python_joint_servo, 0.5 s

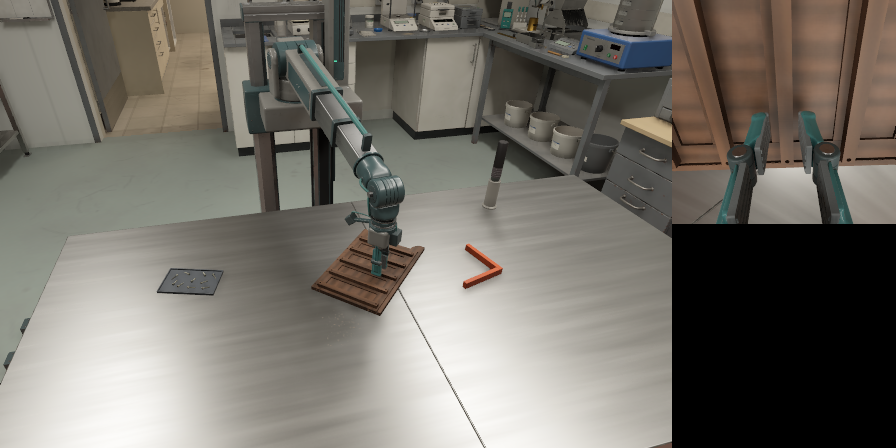R joints -8 78 132 133 0 -78 141, 751 93 37, 0 -1 -100, -72 69 0, 24. Torso joints 689. Base. Camera 1616 -243 773, -81 20 -55, 24 97 0
arm.servo_j([-0.134, 1.355, 0.132, 0.133, -0.009, -1.357, 2.466])
arm.gripper.move(0.024)
torso.move(0.689)
base.move(0.000, 0.000, 0.000)

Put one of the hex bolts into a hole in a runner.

arm.servo_j([-0.020, 1.407, 0.125, 0.125, -0.113, -1.521, 2.379])
arm.gripper.move(0.010)
